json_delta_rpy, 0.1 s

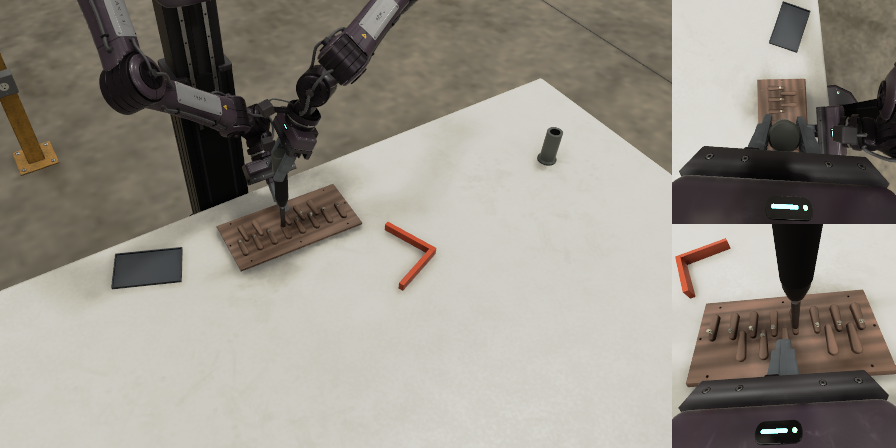R 358 9 36, 71 -3 -70, -4 -100 0, 0. L 399 -17 200, -8 -44 -89, -99 16 1, 34. Base. Camera 1350 -427 1148, -59 34 -74, 50 86 0

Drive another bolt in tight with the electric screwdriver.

{"left": {"grip": 0.00}}
